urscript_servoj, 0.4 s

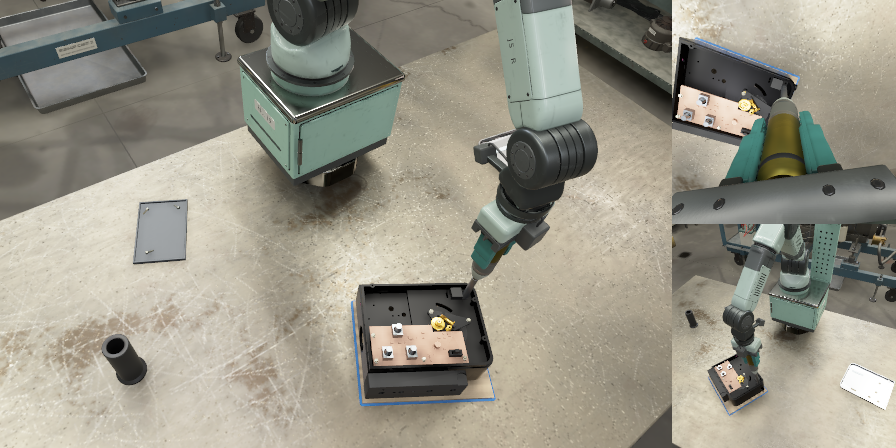R joints -12 36 -16 103 18 46 -14, 477 -14 218, -3 7 -100, 0 100 7, 34. Camera 662 -489 829, -46 40 -80, 57 82 8
servoj([-0.2028, 0.6314, -0.2718, 1.7960, 0.3221, 0.7983, -0.2518])
rq_move(164)

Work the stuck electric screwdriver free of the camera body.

servoj([-0.1870, 0.6601, -0.2648, 1.7623, 0.3271, 0.8277, -0.2570])
rq_move(191)
